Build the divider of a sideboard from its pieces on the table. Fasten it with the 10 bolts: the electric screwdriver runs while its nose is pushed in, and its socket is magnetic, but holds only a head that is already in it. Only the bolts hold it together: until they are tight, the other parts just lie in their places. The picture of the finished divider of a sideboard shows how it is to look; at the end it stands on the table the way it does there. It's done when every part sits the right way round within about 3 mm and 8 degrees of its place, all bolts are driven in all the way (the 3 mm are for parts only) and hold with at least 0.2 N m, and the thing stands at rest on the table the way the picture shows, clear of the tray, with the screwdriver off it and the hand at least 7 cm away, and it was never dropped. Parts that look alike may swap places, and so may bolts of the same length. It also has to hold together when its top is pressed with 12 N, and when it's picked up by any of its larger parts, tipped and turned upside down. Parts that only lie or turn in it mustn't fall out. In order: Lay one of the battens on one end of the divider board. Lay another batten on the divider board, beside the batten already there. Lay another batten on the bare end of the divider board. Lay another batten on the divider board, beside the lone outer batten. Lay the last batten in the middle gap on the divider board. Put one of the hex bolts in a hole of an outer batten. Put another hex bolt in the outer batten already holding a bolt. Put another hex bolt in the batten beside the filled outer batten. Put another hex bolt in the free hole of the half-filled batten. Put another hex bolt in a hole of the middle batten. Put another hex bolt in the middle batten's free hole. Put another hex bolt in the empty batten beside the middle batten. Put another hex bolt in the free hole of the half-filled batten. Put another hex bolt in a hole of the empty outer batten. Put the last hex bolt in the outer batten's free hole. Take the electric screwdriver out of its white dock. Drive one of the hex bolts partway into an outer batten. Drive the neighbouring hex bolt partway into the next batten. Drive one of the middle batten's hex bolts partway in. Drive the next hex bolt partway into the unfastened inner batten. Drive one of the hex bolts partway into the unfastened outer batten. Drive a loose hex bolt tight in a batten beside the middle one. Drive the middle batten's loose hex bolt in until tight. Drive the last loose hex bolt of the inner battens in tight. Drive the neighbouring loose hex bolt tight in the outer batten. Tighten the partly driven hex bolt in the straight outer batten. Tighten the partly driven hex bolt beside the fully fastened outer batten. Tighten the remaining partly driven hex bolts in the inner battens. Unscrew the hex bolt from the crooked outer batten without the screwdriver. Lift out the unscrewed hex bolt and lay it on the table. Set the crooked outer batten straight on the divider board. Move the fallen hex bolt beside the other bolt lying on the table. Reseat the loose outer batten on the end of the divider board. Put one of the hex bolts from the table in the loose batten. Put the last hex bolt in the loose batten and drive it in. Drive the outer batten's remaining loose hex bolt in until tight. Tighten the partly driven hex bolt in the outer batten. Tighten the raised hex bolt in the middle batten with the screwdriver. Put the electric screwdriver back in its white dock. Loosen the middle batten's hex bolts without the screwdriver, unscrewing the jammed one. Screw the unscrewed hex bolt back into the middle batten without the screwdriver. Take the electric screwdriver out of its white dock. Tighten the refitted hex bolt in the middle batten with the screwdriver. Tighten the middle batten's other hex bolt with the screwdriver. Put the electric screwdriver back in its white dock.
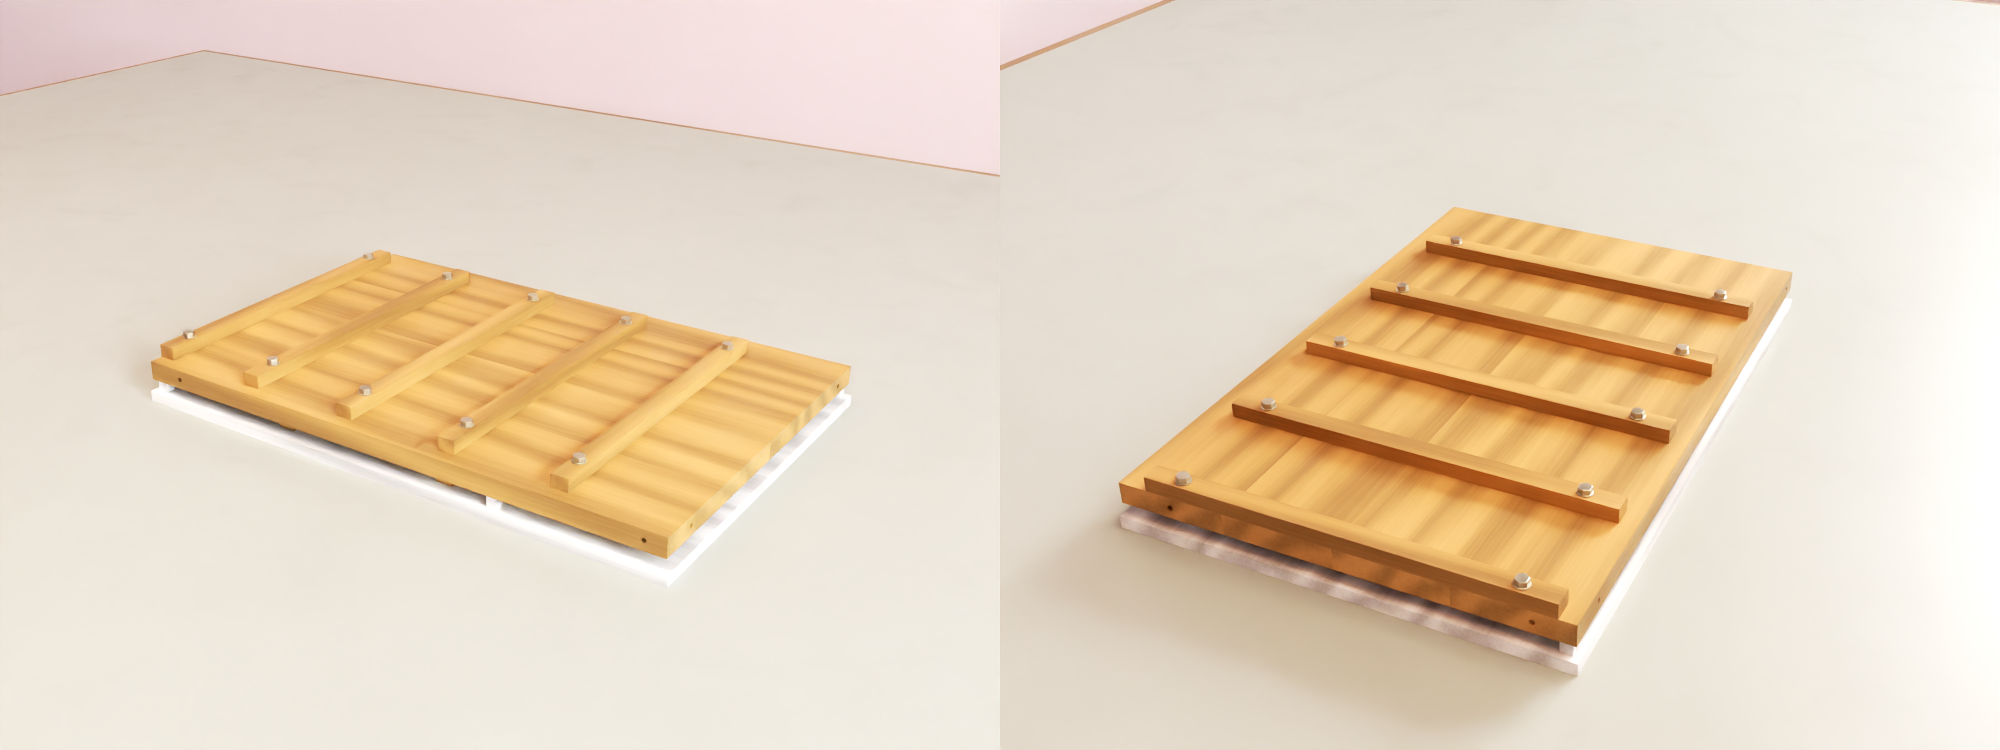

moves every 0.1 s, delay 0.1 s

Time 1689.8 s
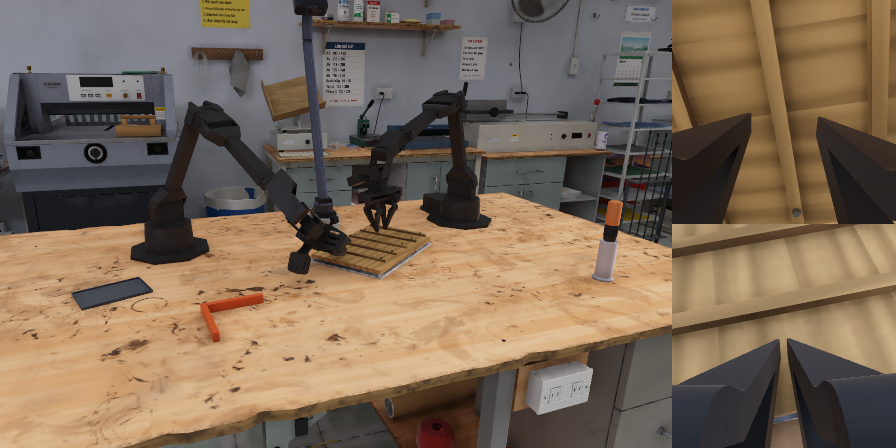C517 R510611542555562557570504429004 L536607572506600497422503438028

R499504501500500501500 L530487479499539501495
R498507501499500502500 L529487480499537501500
R497509501 L525487482499532501500
L518487486498523502500
R496509501 L510487491498513502500
